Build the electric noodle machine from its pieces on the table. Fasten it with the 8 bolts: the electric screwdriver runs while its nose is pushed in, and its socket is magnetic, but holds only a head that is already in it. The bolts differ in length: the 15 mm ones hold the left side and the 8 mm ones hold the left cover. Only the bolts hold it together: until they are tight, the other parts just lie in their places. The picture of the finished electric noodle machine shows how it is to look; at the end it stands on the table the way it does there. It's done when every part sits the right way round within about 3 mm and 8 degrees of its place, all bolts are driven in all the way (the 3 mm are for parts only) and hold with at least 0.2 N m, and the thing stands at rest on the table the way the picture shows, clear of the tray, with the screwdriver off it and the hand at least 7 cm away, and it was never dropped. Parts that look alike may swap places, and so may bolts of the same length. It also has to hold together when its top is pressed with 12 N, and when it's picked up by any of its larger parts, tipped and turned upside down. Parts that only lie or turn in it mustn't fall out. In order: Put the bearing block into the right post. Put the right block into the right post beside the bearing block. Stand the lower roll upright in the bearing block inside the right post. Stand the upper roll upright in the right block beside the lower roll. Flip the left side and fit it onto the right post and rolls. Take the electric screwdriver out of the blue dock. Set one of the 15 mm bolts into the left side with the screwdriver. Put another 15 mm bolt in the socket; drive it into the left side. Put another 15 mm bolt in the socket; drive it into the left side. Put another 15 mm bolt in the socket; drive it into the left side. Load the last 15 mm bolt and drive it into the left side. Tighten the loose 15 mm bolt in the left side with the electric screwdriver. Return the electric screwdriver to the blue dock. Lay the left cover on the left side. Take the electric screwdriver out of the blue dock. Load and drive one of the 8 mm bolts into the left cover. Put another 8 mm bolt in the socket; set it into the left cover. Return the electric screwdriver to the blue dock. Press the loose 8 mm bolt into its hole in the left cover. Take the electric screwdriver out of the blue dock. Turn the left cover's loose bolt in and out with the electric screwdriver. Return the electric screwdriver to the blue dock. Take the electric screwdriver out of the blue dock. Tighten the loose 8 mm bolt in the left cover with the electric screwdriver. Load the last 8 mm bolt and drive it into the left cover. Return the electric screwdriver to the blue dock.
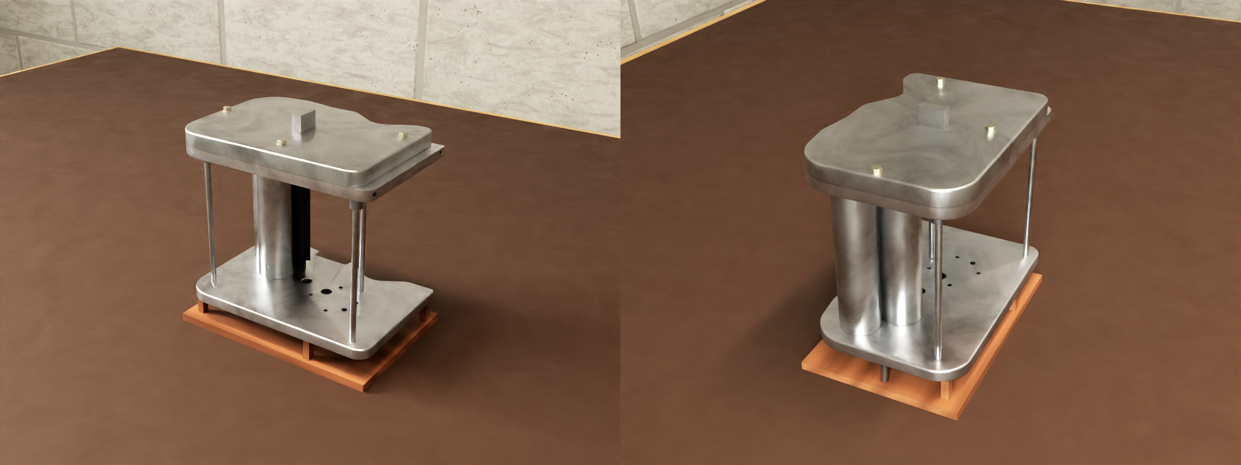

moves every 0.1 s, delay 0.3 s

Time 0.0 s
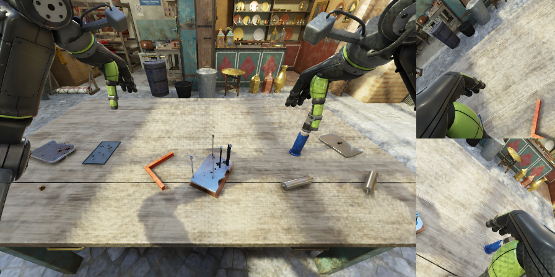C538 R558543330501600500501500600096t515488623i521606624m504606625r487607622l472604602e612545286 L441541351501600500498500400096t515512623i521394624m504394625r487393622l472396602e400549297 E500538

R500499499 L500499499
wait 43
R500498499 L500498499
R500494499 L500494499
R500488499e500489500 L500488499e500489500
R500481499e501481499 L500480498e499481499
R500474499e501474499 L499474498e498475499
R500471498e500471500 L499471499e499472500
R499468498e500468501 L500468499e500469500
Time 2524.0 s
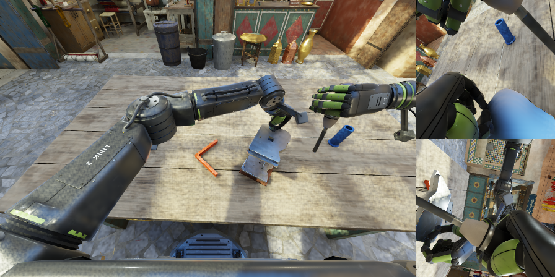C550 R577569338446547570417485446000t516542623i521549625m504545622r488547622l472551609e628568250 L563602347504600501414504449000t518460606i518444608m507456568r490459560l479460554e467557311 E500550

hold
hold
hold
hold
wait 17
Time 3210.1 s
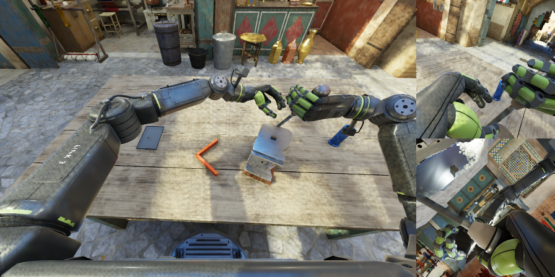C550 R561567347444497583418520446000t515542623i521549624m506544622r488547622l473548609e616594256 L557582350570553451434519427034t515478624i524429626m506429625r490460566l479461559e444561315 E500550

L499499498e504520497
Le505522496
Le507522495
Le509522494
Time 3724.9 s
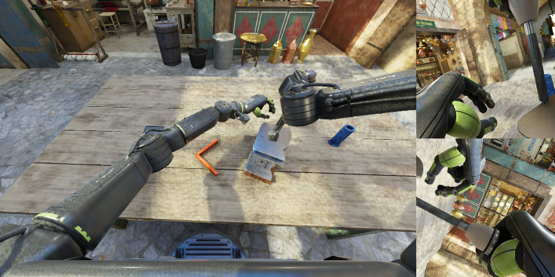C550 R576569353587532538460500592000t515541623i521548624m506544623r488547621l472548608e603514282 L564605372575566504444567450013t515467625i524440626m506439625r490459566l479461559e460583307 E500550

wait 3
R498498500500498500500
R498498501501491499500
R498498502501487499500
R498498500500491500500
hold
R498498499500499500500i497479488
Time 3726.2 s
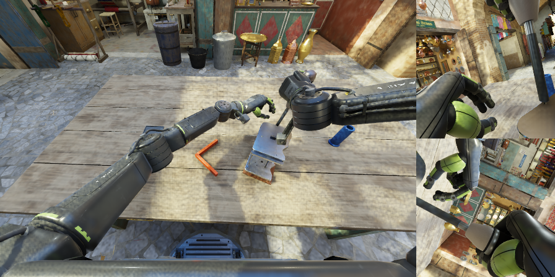C550 R575568354581531549448499586000t515541623i521548624m506544623r488547621l473548608e607515278 L564605372575566504444567450013t515467625i524440626m506439625r490459566l479461559e460583307 E500550

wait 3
R499498499500497500500
R498498501501490499500
R497499501501487499500
R498499500500491500500t504523490
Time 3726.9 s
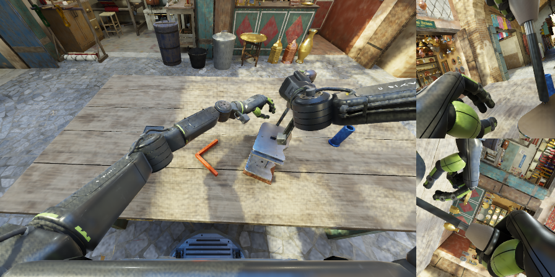C550 R575568354581531549448499585000t515541623i521548624m506544623r488547621l473548608e608515278 L564605372575566504444567450013t515467625i524440626m506439625r490459566l479461559e460583307 E500550

hold
hold
hold
hold
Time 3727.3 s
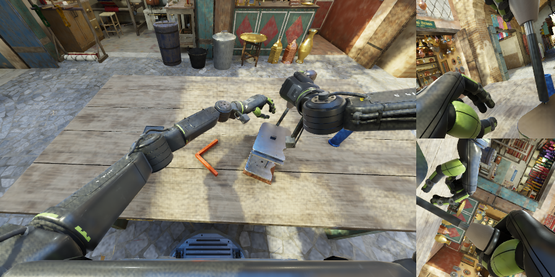C550 R574568355574530560437499578000t516542623i521548624m506544623r488547621l473548608e613518273 L564605372575566504444567450013t515467625i524440626m506439625r490459566l479461559e460583307 E500550

hold
hold
hold
hold
hold
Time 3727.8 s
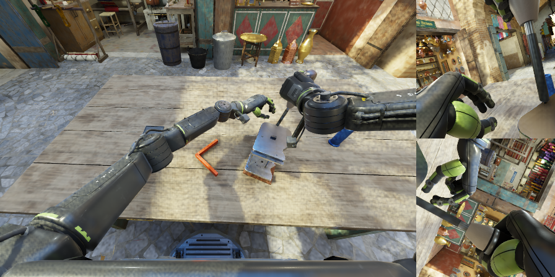C550 R574568356574530561437499577000t516542623i521548624m506544623r488547621l473548608e613518272 L564605372575566504444567450013t515467625i524440626m506439625r490459566l479461559e460583307 E500550

R498499499500497500500
R497498500500490499500
R496498500501487499500
R497498499501492499500
R498498499500497500500
Rt503523490
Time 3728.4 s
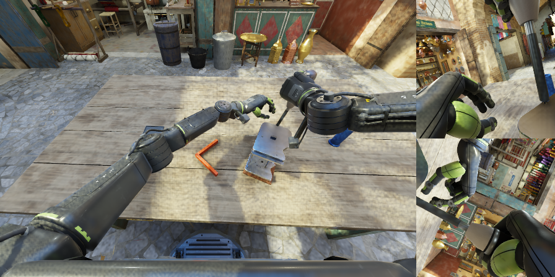C550 R574568356570530565432499573000t516542623i521548624m506544623r488547621l473548608e615519270 L564605372575566504444567450013t515467625i524440626m506439625r490459566l479461559e460583307 E500550

hold
hold
hold
hold
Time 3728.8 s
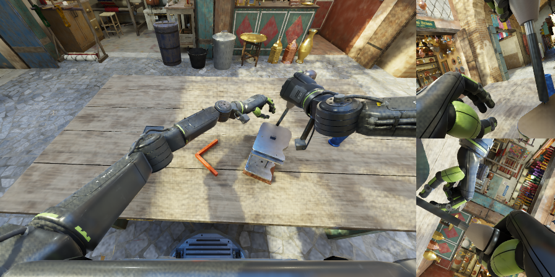C550 R573568356565529570427499568000t516542623i521548624m506544623r488547621l473548608e617521267 L564605372575566504444567450013t515467625i524440626m506439625r490459566l479461559e460583307 E500550

hold
Ri497478488
hold
R498498499500498500500
R497499500500491499500
R497499501500486499500
R498499500500490500500
hold
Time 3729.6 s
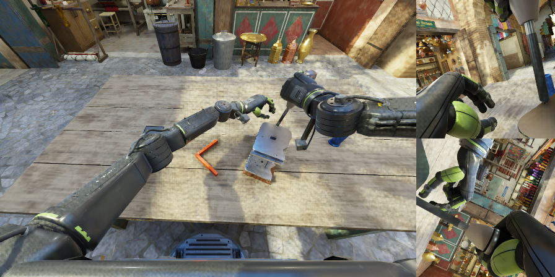C550 R573568357563529572425499566000t516542623i521549625m506544623r488547621l473548608e618521267 L564605372575566504444567450013t515467625i524440626m506439625r490459566l479461559e460583307 E500550

hold
hold
hold
hold
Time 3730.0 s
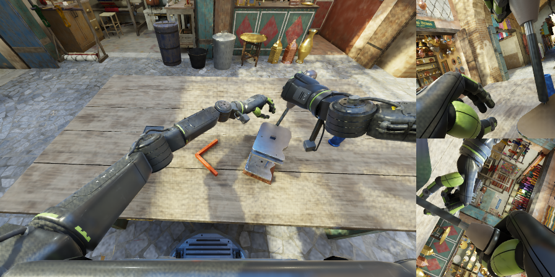C550 R572568358555528579418499557000t516542623i521549625m506544623r488547621l473548608e621525262 L564605372575566504444567450013t515467625i524440626m506439625r490459566l479461559e460583307 E500550

hold
hold
hold
hold
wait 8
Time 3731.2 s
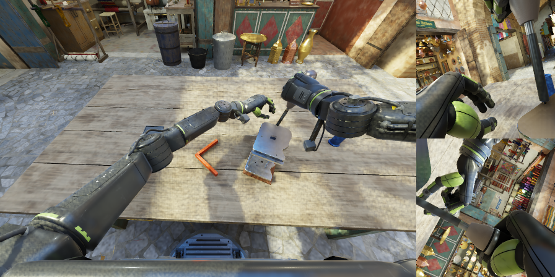C550 R572568357555528579418499557000t516542623i521549625m506544623r488547621l473548608e622525262 L564605372575566504444567450013t515467625i524440626m506439625r490459566l479461559e460583307 E500550

R499499499500500499500
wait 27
Ri497477487
hold
hold
hold
hold
hold
hold
hold
hold
hold
hold
hold
hold
hold
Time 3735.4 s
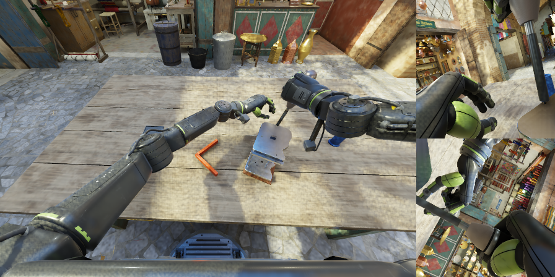C550 R572568358555528579418499557000t516542623i521549625m506544623r488547621l473548608e621525262 L564605372575566504444567450013t515467625i524440626m506439625r490459566l479461559e460583307 E500550

hold
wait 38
R498499499499506499500
R498499500497512498500
R497499501497515498500
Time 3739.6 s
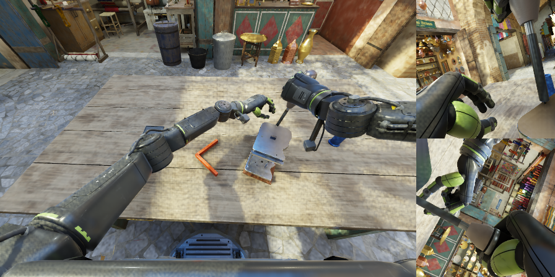C550 R572568358555528579418499557000t516542623i521549625m506544623r488547621l473548608e621525262 L564605372575566504444567450013t515467625i524440626m506439625r490459566l479461559e460583307 E500550

R498499500497515498500
R499499499497515497500t503523490
R499498499497515497500
R498498500498516497500
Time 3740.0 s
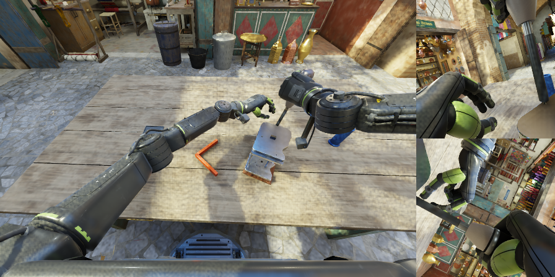C550 R572568358566529570427502568000t515542623i521549625m506544623r488547621l473548608e615519269 L564605372575566504444567450013t515467625i524440626m506439625r490459566l479461559e460583307 E500550

R497499499498515498500e475493523
R497499499499510498500
hold
hold
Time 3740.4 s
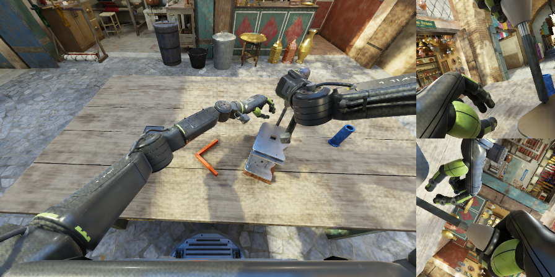C550 R573568357580529552444508582000t515542623i521548624m506544623r488547621l473548608e605512279 L564605372575566504444567450013t515467625i524440626m506439625r490459566l479461559e460583307 E500550

Rl501500500
hold
hold
hold
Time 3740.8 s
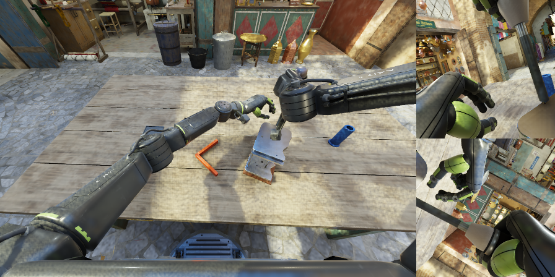C550 R573568357585528544451510587000t515542623i521548624m506544623r488547621l473548608e601511282 L564605372575566504444567450013t515467625i524440626m506439625r490459566l479461559e461583307 E500550

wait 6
Rl499500500
hold
hold
Rl501499500
hold
hold
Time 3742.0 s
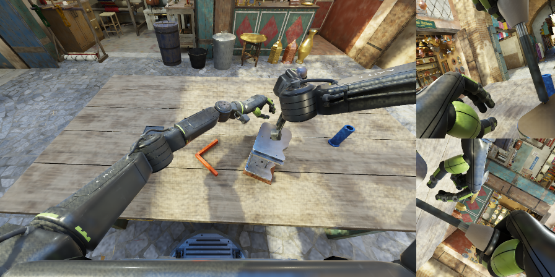C550 R573568357585528545451510587000t515542623i521548624m506544623r488547621l473548609e601511282 L564605372575566504444567450013t515467625i524440626m506439625r490459566l479461559e460583307 E500550

hold
Rl500499500
hold
Ri497478488
hold
hold
hold
Rl501499499
hold
hold
hold
hold
hold
hold
hold
hold
hold
hold
hold
hold
hold
hold
hold
Rl499500500
hold
hold
Rl501499500
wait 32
Rl500499499
Ri497479488
hold
hold
hold
hold
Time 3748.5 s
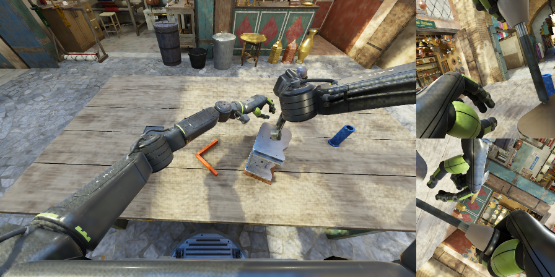C550 R573568357585528545451510587000t515542623i521548624m506544623r488547621l473546607e601511282 L564605372575566504444567450013t515467625i524440626m506439625r490459566l479461559e460583307 E500550

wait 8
Rt504523490
hold
hold
hold
hold
hold
hold
Rl499499500
R500499496502500503500
R501499493504500505500
R500500493503500505500
R498501496
R497501498
R497501499499501501500
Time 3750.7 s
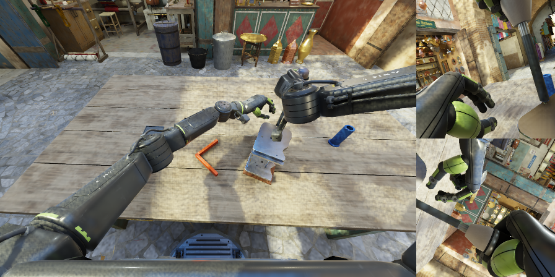C550 R573568356584530545451506587000t515541623i521548624m506544623r488547621l473546607e603512281 L564605372575566504444567450013t515467625i524440626m506439625r490459566l479461559e461583307 E500550

Ri497479489
R498500498
hold
R497501498
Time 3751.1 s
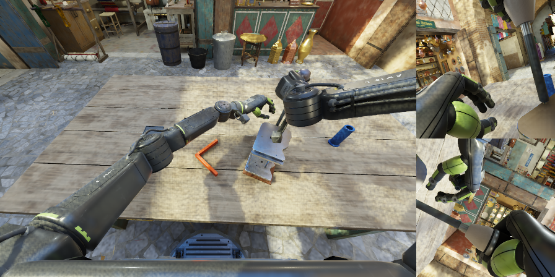C550 R573569355583531545451504587000t515541623i521548624m506544623r488547621l473546607e603513281 L564605372575566504444567450013t515467625i524440626m506439625r490459566l479461559e460583307 E500550

R497501499i497478488
hold
hold
hold
hold
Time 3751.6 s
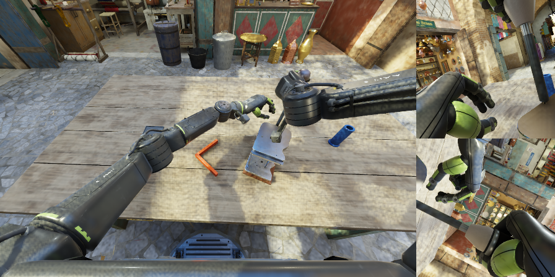C550 R573569355584531545451504587000t515541623i521549625m506544623r488547621l473546607e603513281 L564605372575566504444567450013t515467625i524440626m506439625r490459566l479461559e460583307 E500550

R497500498500500501500
hold
R498500498
hold
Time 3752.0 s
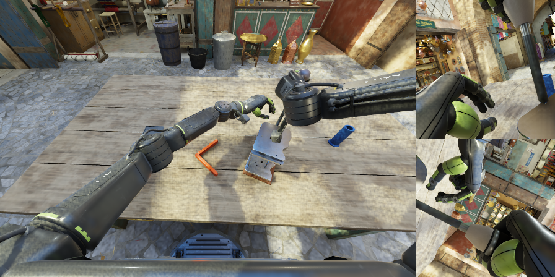C550 R573569355583532545451504587000t516541623i521549625m506544623r488547621l473546607e603513281 L564605372575566504444567450013t515467625i524440626m506439625r490459566l479461559e460583307 E500550

hold
R498499498500500500500
R498498498500500499500
R498497499501500499500
R499497499501500499500
hold
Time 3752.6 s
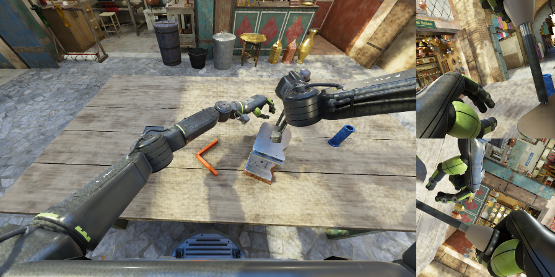C550 R573569355583531545451504587000t516541623i521549625m506544623r488547621l473546607e603513281 L564605372575566504444567450013t515467625i524440626m506439625r490459566l479461559e460583307 E500550

hold
hold
hold
hold
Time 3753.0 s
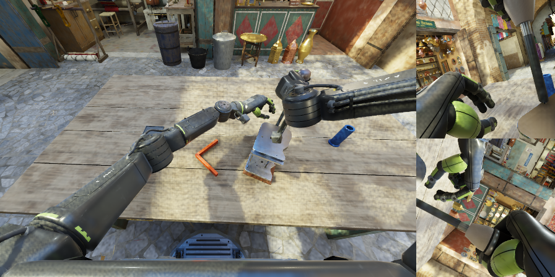C550 R573568355584529546451504587000t516541623i521549625m506544623r488547621l473546607e603512281 L564605372575566504444567450013t515467625i524440626m506439625r490459566l479461559e460583307 E500550

hold
hold
hold
hold
hold
Rt503523490
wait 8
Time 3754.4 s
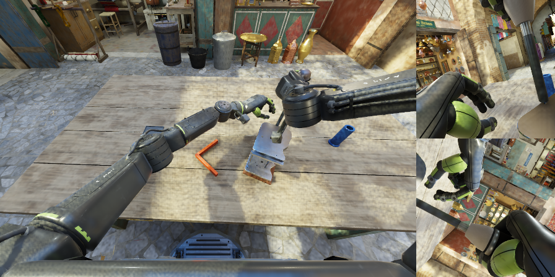C550 R573568355584529546451504587000t516541623i521549625m506544623r488547621l473546607e603512281 L564605372575566504444567450013t515467625i524440626m506439625r490459566l479461559e460583307 E500550

hold
hold
hold
hold
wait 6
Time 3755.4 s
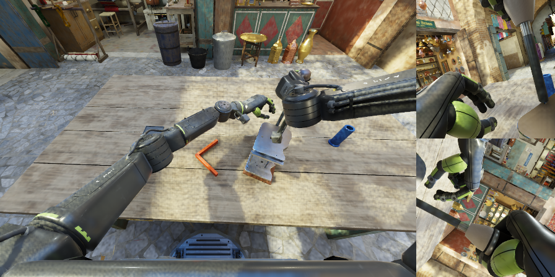C550 R573568355584529546451504587000t516541623i521549625m506544623r488547621l473546607e603512281 L564605372575566504444567450013t515467625i524440626m506439625r490459566l479461559e460583307 E500550

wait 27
Rl500498500
hold
hold
hold
R499498499l499499499
hold
hold
hold
hold
hold
hold
hold
hold
hold
hold
hold
hold
hold
hold
hold
hold
hold
hold
Rl498499500
hold
hold
hold
hold
hold
hold
hold
hold
hold
Rl499498500
hold
hold
hold
hold
hold
hold
hold
hold
R498498499499500502500
R498499498498500503500
R497501498498500503500
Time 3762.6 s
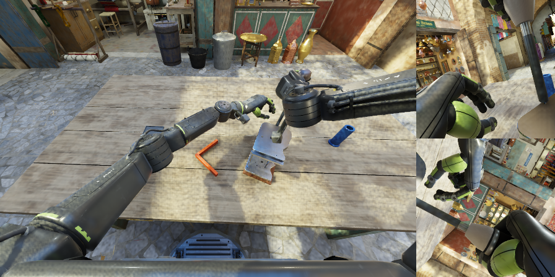C550 R574568355584529546451504587000t516541623i521549625m506544623r488547621l473546608e603512281 L564605372575566504444567450013t515467625i524440626m506439625r490459566l479461559e460583307 E500550

R497502498499500503500
R497502498
R497503498
hold
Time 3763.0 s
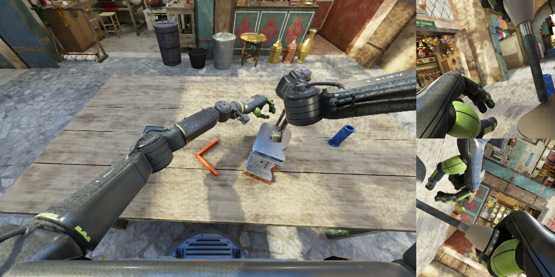C550 R573569355583532545451504587000t516541623i521549625m506544623r488547621l473546608e603512281 L564605372575566504444567450013t515467625i524440626m506439625r490459566l479461559e460583307 E500550

Rl500499499
Ri497479489
hold
R497502497
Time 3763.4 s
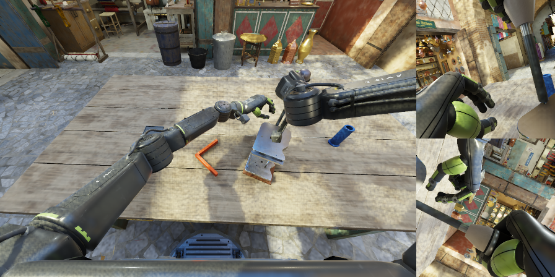C550 R573569355583532545451503587000t515541623i521549625m506544623r488547621l473546608e603513281 L564605372575566504444567450013t515467625i524440626m506439625r490459566l479461559e460583307 E500550

hold
hold
hold
hold
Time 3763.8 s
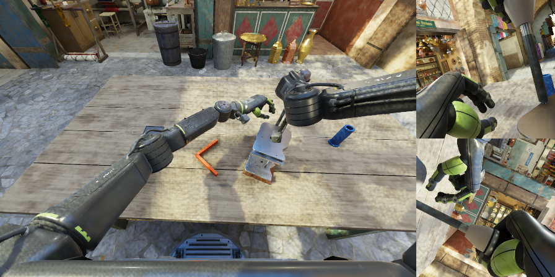C550 R573569355583532545451503587000t516541623i521549625m506544623r488547621l473545607e603513281 L564605372575566504444567450013t515467625i524440626m506439625r490459566l479461559e460583307 E500550

hold
Ri497478488l499499500
R497503498
hold
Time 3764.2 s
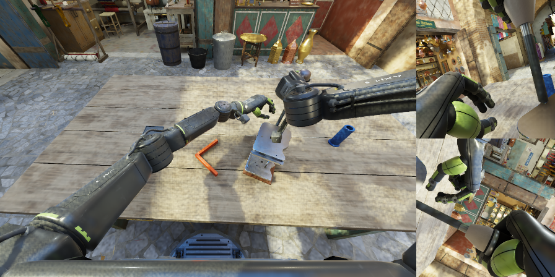C550 R573569355583532545451503587000t516541623i521549625m506544623r488547621l473545607e603513281 L564605372575566504444567450013t515467625i524440626m506439625r490459566l479461559e460583307 E500550

hold
hold
hold
hold
